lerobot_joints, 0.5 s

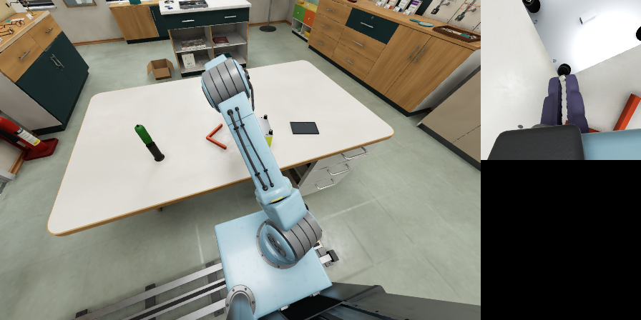R joints -19 47 -28 78 -31 82 92, 628 -53 901, -18 -45 -87, -91 42 -3, 6. Torso joints 431. Base. Camera 9 163 1408, 55 -17 -82, -30 -95 0
{"j1.pos": -19.0, "j2.pos": 46.7, "j3.pos": -28.1, "j4.pos": 78.3, "j5.pos": -31.5, "j6.pos": 81.6, "j7.pos": 92.4, "grip.pos": 8, "t1.pos": 430.8, "forward.pos": 0.0, "left.pos": 0.0, "turn_left.pos": 0.0}

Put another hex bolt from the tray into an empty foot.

{"j1.pos": -18.4, "j2.pos": 46.7, "j3.pos": -27.8, "j4.pos": 78.8, "j5.pos": -30.7, "j6.pos": 80.2, "j7.pos": 92.6, "grip.pos": 0, "t1.pos": 430.7, "forward.pos": 0.0, "left.pos": 0.0, "turn_left.pos": 0.0}
